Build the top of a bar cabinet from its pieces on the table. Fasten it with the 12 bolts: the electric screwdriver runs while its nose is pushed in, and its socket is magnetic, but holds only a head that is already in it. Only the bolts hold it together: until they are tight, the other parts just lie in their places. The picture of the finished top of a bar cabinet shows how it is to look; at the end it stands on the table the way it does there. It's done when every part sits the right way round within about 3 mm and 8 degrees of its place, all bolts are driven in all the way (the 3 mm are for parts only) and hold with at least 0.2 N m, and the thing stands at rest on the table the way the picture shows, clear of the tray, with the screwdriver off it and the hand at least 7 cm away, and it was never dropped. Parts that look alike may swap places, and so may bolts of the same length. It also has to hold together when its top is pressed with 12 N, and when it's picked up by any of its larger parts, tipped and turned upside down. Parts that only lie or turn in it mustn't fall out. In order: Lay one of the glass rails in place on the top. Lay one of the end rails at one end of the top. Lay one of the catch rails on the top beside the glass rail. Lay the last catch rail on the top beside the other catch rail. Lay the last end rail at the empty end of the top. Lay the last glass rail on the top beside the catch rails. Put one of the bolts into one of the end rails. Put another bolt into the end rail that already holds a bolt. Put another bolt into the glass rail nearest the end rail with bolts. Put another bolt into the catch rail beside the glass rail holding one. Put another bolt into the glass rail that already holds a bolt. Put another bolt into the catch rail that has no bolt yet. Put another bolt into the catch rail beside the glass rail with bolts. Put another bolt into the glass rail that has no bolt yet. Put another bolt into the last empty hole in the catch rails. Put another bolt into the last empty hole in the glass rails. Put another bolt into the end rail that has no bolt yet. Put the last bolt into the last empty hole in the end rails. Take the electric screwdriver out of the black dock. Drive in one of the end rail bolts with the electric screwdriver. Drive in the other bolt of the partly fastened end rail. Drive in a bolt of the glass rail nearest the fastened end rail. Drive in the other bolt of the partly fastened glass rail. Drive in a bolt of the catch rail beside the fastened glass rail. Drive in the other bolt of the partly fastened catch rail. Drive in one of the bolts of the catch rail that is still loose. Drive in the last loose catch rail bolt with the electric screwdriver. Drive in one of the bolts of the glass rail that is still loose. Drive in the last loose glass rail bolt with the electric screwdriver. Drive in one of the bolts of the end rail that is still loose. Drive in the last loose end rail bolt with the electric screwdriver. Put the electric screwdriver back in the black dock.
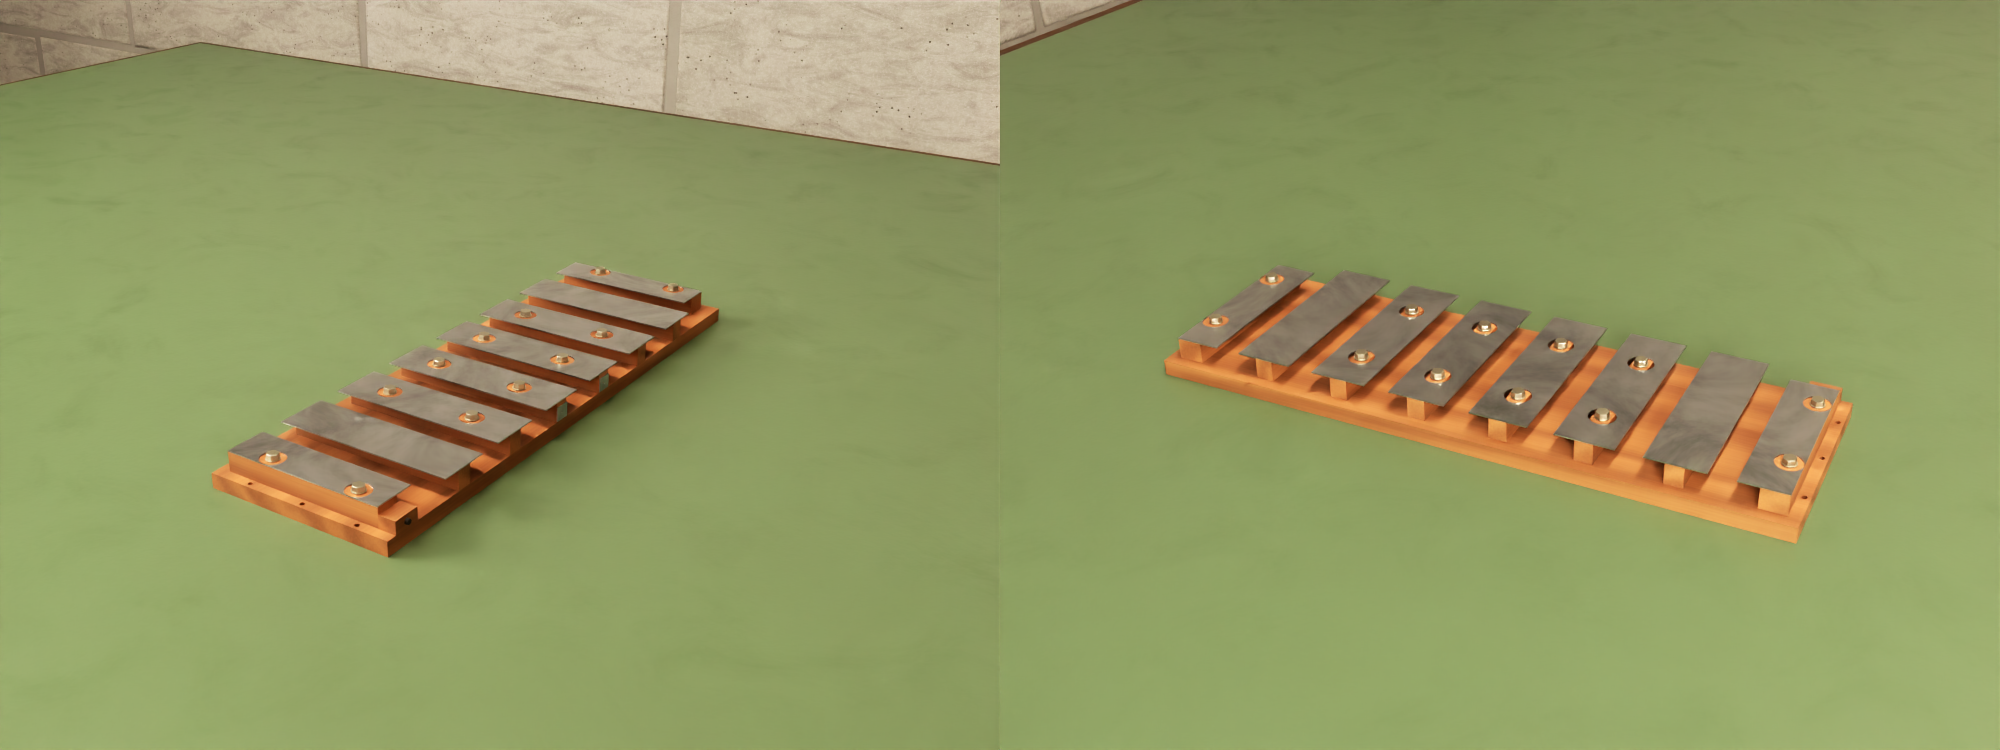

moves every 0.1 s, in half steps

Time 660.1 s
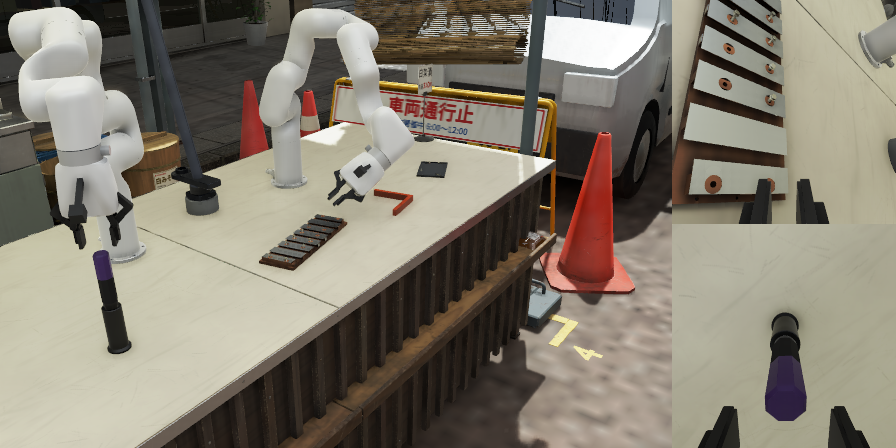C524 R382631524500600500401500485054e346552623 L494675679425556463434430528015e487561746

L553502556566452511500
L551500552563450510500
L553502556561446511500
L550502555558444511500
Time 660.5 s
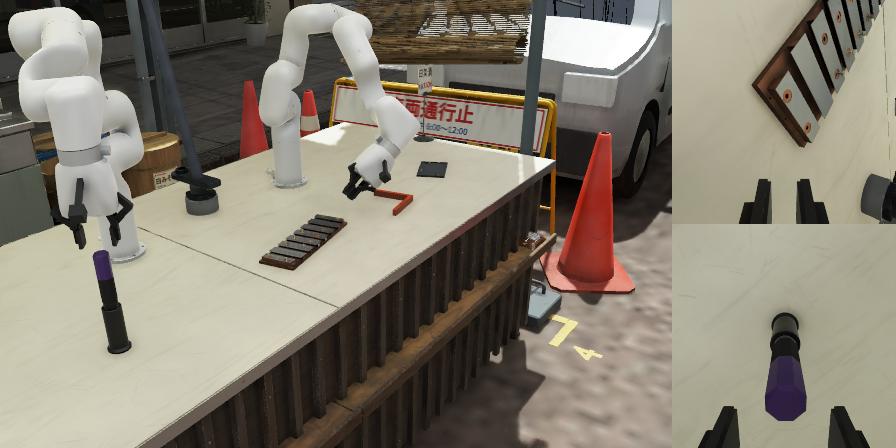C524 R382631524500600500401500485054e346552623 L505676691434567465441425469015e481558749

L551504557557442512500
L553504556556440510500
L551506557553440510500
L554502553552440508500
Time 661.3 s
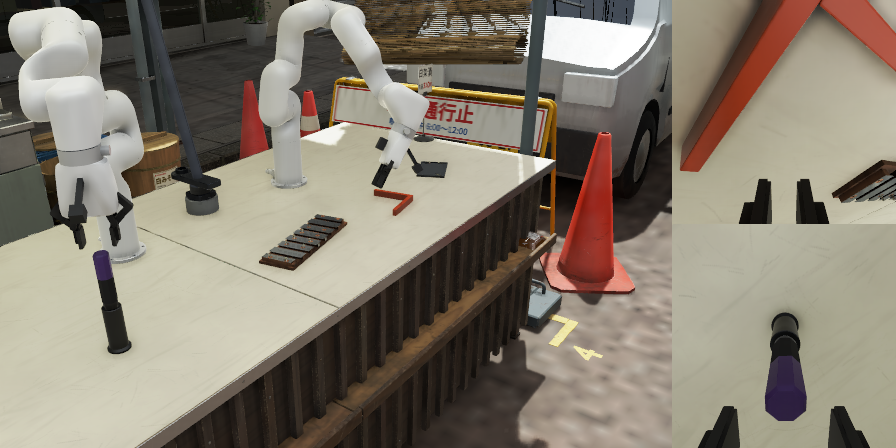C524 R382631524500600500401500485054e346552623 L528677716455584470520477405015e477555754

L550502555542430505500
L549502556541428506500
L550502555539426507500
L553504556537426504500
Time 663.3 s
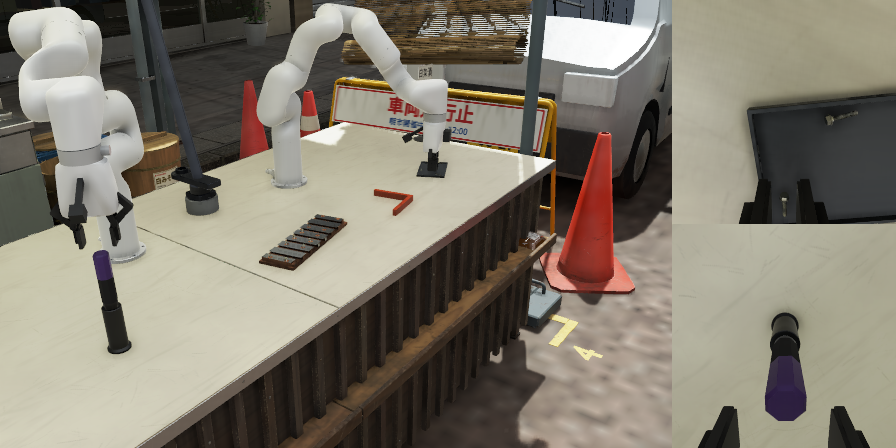C524 R382631524500600500401500485054e346552623 L576684768499600500532501595015e492563751

hold
hold
hold
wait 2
L500502500
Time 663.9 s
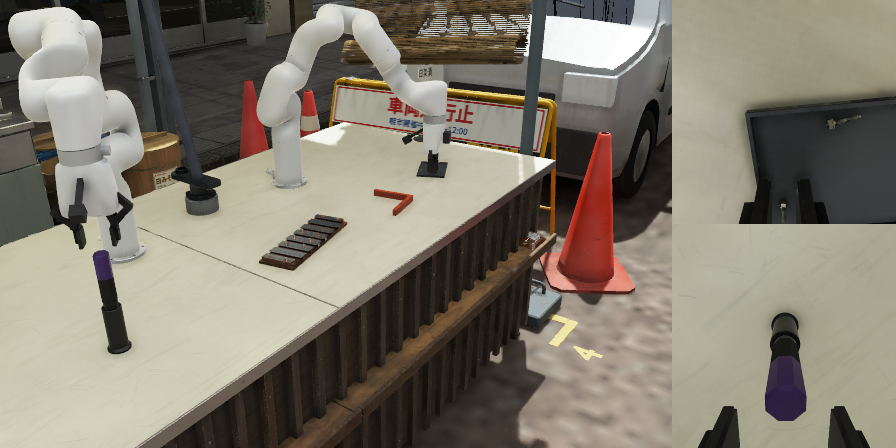C524 R382631524500600500401500485054e346552623 L576685768500600500532500595015e492563751

hold
hold
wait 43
L501504502500498500500
L502508503
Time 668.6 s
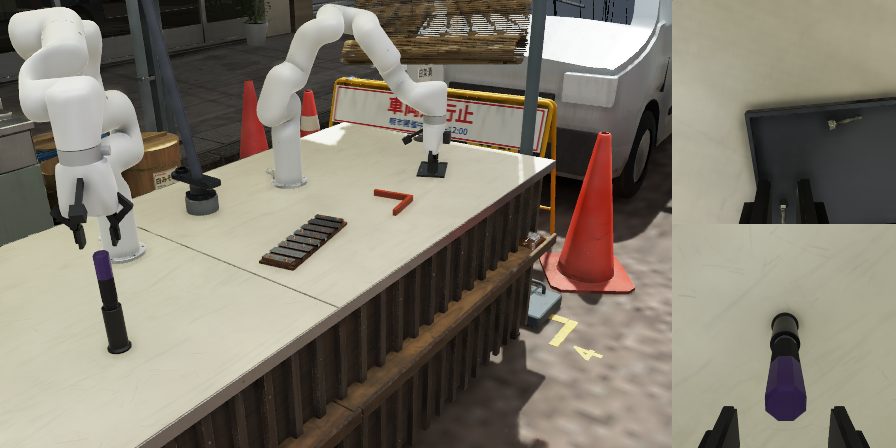C524 R382631524500600500401500485054e346552623 L576685769500600500532500595015e493564751

L501508502500498500500
L501506502502498499496
hold
L499502506500500500500
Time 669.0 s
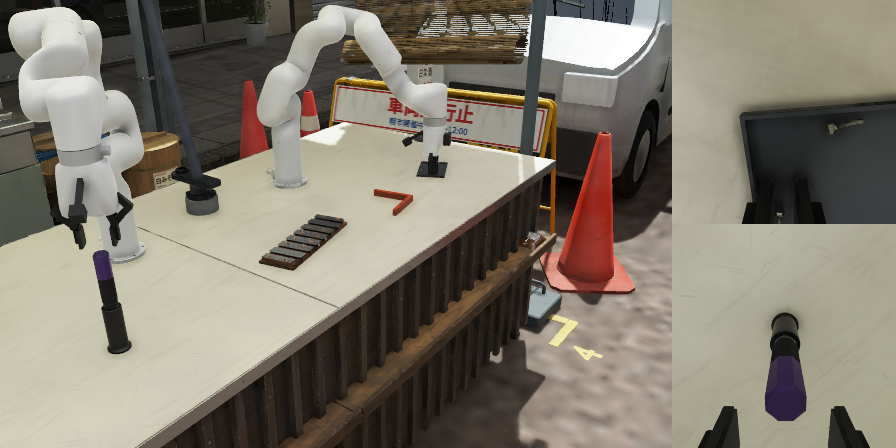C524 R382631524500600500401500485054e346552623 L576687769500600501530500595011e494564750

L503498508
L504500509
L502500506
L502500506
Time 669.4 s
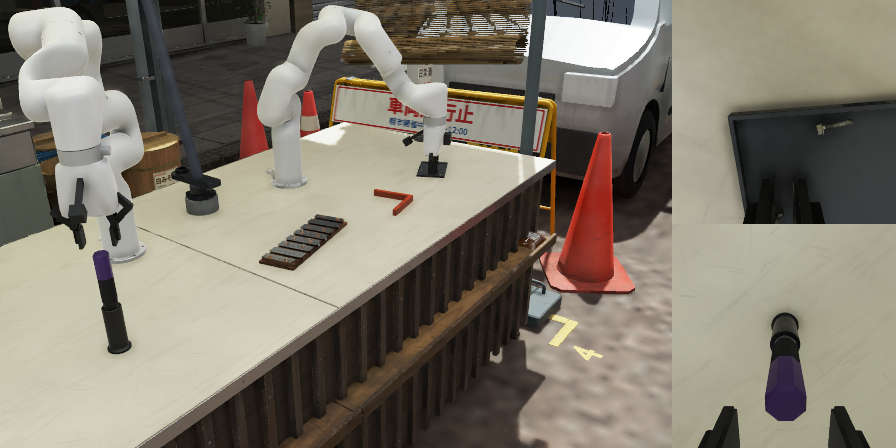C524 R382631524500600500401500485054e346552623 L577687771500600500530500595011e494565751

hold
L501500502
L499498503
L499496503500502500504
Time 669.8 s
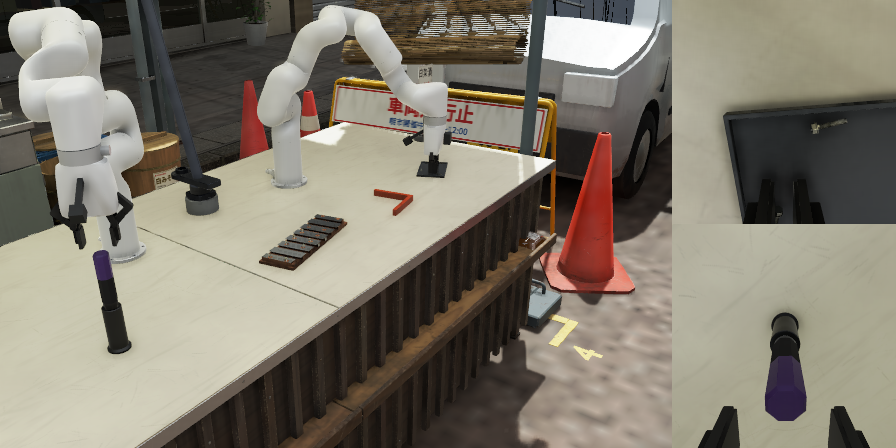C524 R382631524500600500401500485054e346552623 L577687771500600500530500595011e494565751

L501496502500508500500
L500498500500516500500
L502496499500530500500
L503496501500540500500
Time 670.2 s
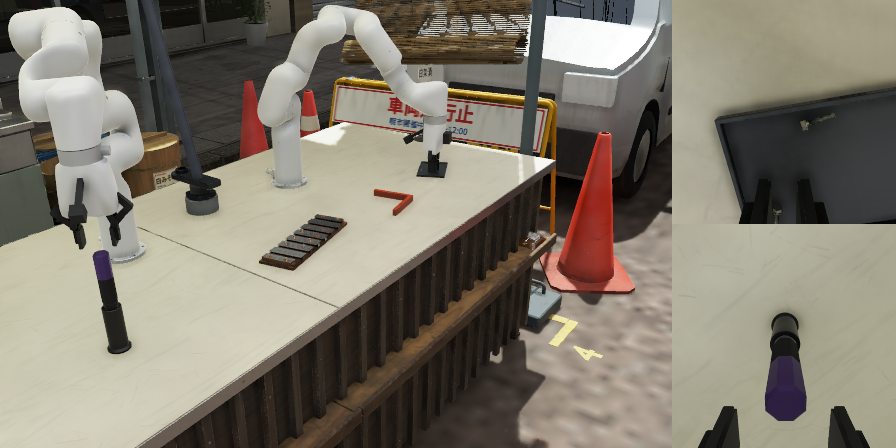C524 R382631524500600500401500485054e346552623 L577686771500600500542500591015e494564752

L503496501500534500500
L500496500500524500500
L502496499500512500500
L500500500
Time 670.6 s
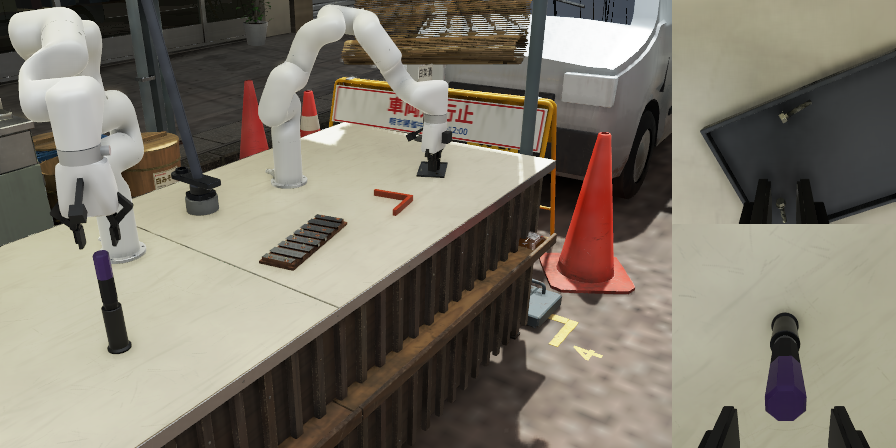C524 R382631524500600500401500485054e346552623 L578685771500600500559500581015e494564753

hold
hold
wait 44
L500500500500500500496
L499502498500492500500
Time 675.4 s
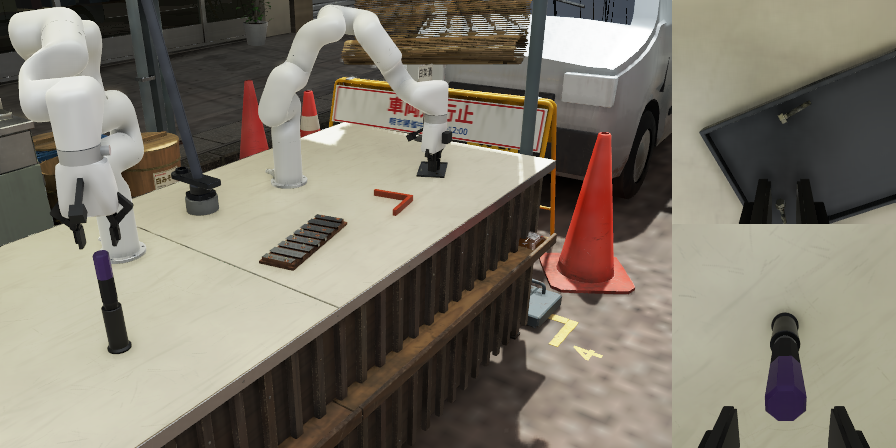C524 R382631524500600500401500485054e346552623 L578685771500600500558500581015e494564753

L499504498500484500500
L498508497500478500500
L498510497500478500500e504502502
L498510497500486500500
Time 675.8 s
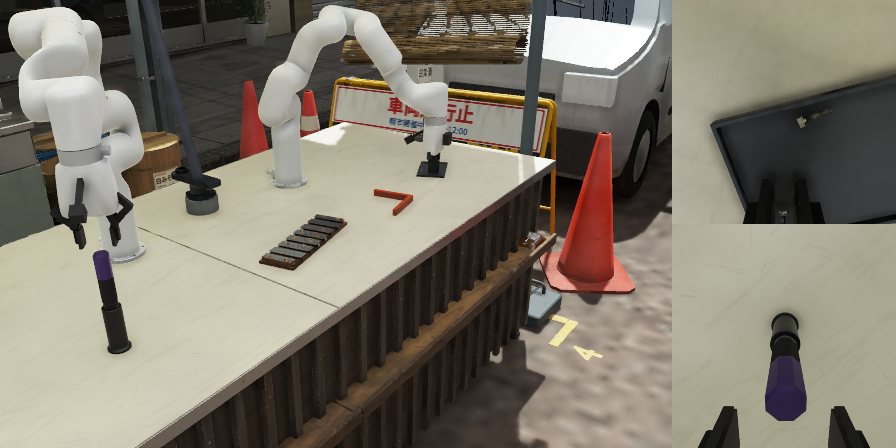C524 R382631524500600500401500485054e346552623 L577687771500600500546500589011e494564752

L500508500
L500506500
L500504500
hold
L499502498500500500489
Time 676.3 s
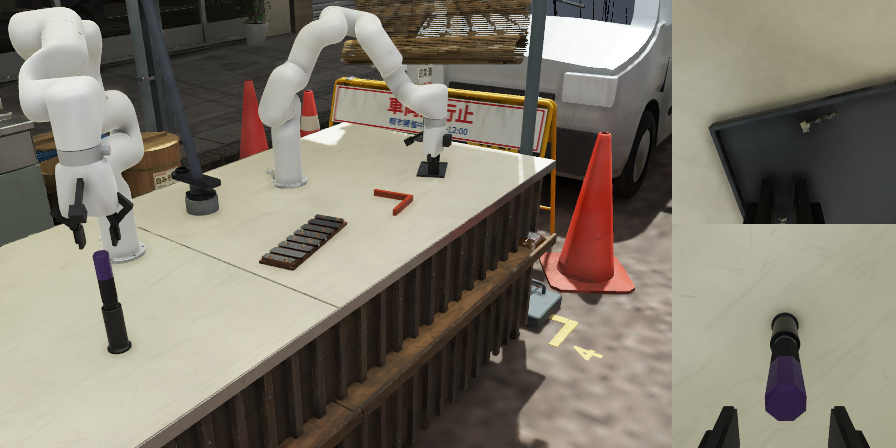C524 R382631524500600500401500485054e346552623 L577688771500600500545500589011e495565752

hold
hold
hold
hold
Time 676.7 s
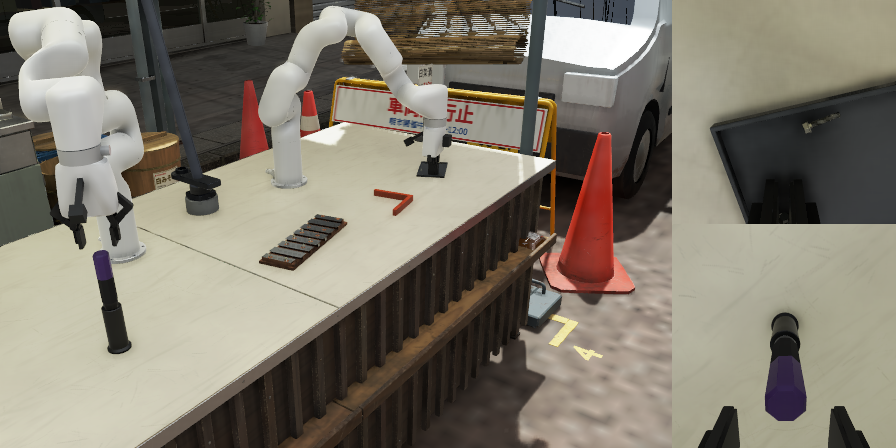C524 R382631524500600500401500485054e346552623 L577688770500600500545500589006e495565752

hold
hold
hold
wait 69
L500494500
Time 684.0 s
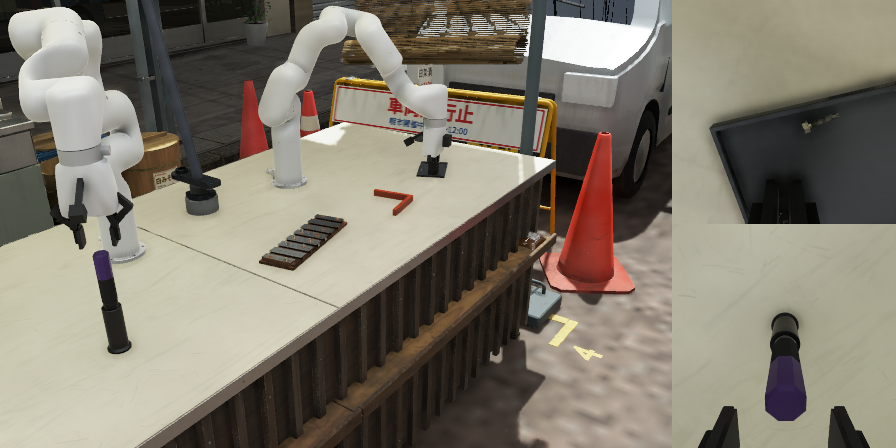C524 R382631524500600500401500485054e346552623 L577688771500600500545500589006e495565752

L500476500
L498460497498502501500
L488456486499508506500
L474468469501514512500
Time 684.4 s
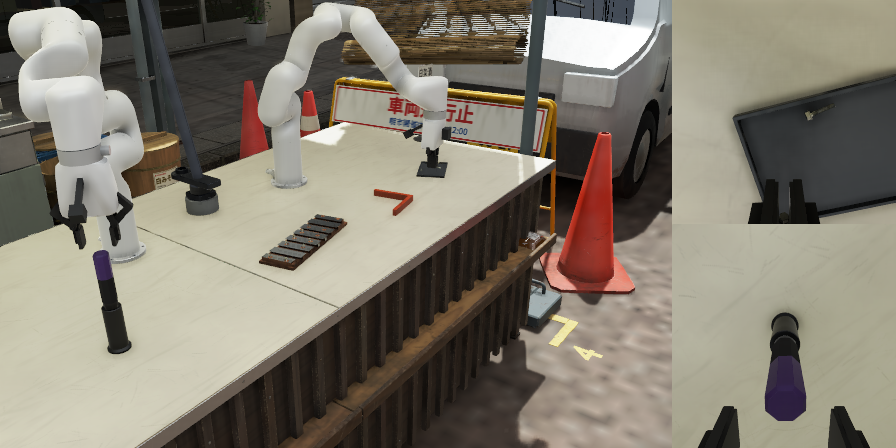C524 R382631524500600500401500485054e346552623 L575681769497600500548501588006e491562753

L458482446501524519500
L443496435503530525500
L433498425504536527500
L435496423507538527500
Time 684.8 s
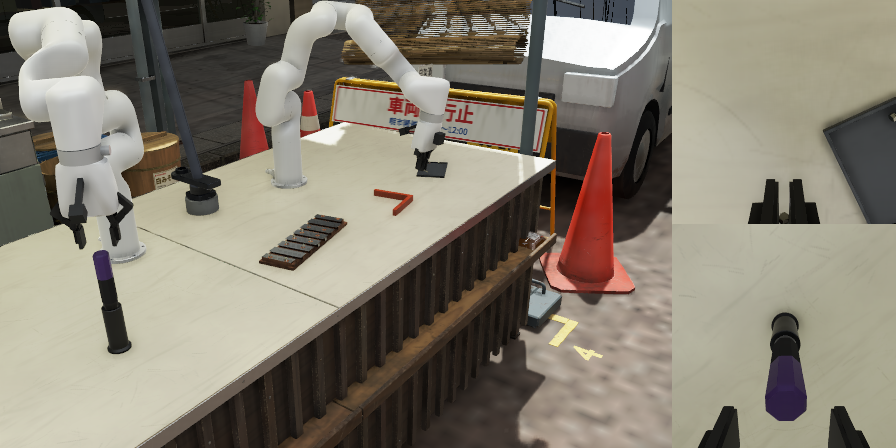C524 R382631524500600500401500485054e346552623 L563679755482598504566509575006e486560751

L434496419509538528500
L434494415513540525500
L438494417515542521500
L437498419518544519500
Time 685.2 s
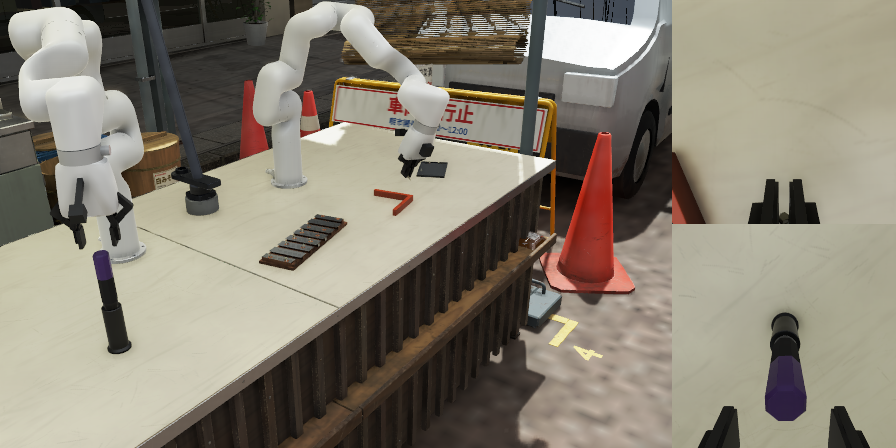C524 R382631524500600500401500485054e346552623 L549678737469593521583516553006e483559746

L437498422520542518500
L434496419520544515500
L437498422522544511500
L435502421524546510500
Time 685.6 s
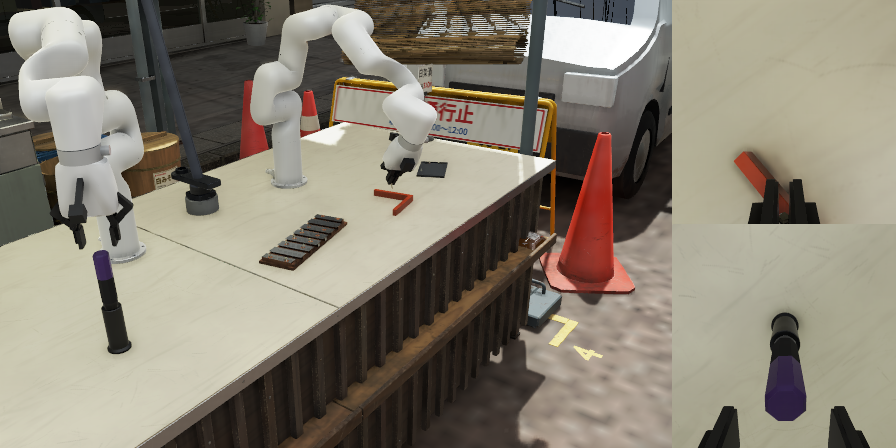C524 R382631524500600500401500485054e346552623 L535677721471584545595518527006e481560738

L440500420526546506500
L443498418524548503500
L442498416524550500500
L443496420524550496500
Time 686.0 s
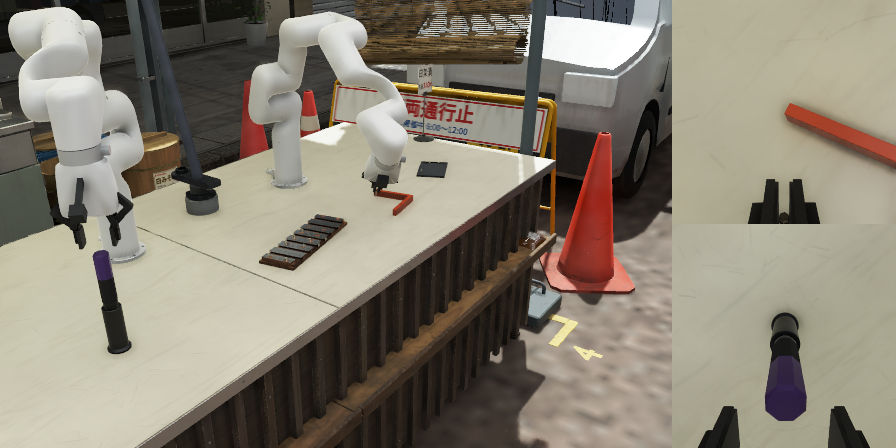C524 R382631524500600500401500485054e346552623 L523677704490574567598518495006e477564728

L439496416524552493500
L443494420522552490500
L438496421521554488500
L440494420519554485500
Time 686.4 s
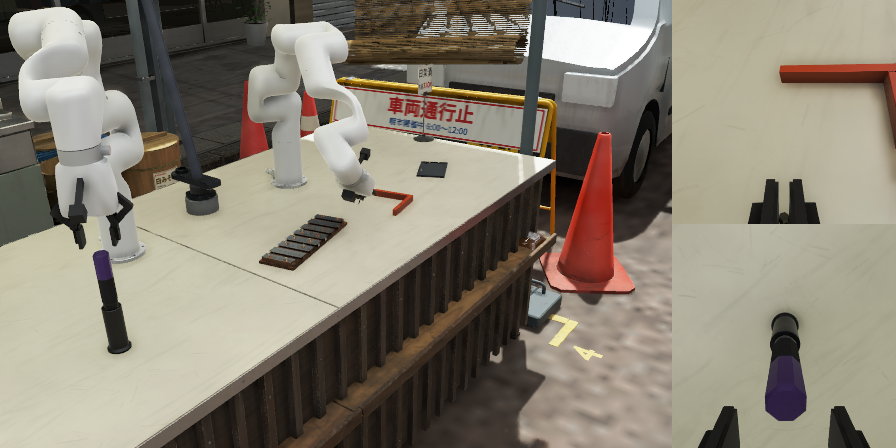C524 R382631524500600500401500485054e346552623 L510676686523562575591514460006e469568717

L440498420517556483500
L439498416514558481500e455524463
L440498417512558479500
L439496416510560479500
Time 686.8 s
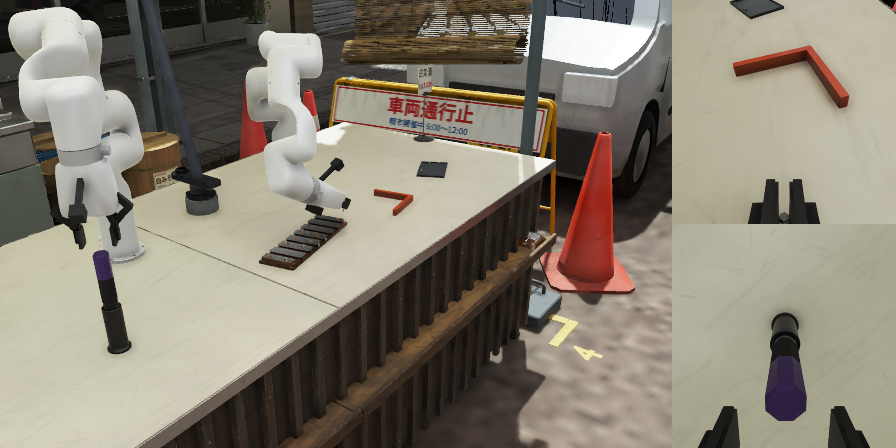C524 R382631524500600500401500485054e346552623 L498675669561549562568508427006e460573709

L437494412506562477500
L440494413503562476500
L440496417501564477500
L448500429500558478500
